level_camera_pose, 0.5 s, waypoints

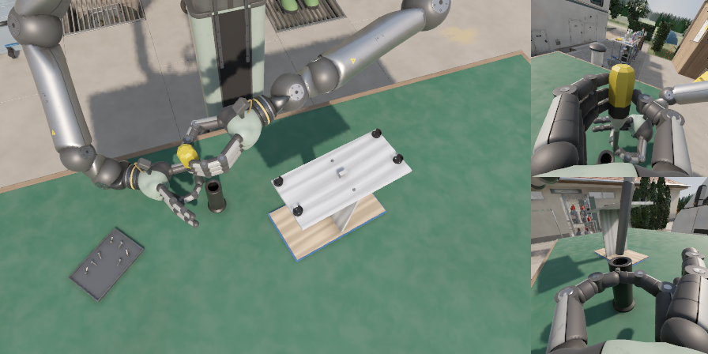R -134 782 413, 99 -2 -14, -14 1 -99, 0, tips 0 -9 128, 23 89 140, 0 4 130, -23 88 140. L -127 608 383, -80 14 -58, -60 -15 79, 27, tips 0 24 144, 23 -21 146, 0 -20 146, -23 -21 147. Base. Camera 1634, 2 87 49, 100 -2 0
R466695353599498486486501401000t500500500i500500500m500500500r500500500 L468652346420514442440485579027t500500500i500500500m500500500r500500500 B500500500

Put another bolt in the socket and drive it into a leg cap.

R468695353t500503498m500497499 L468652346420514442440486579012t500475490i500513496m500515494r500516495
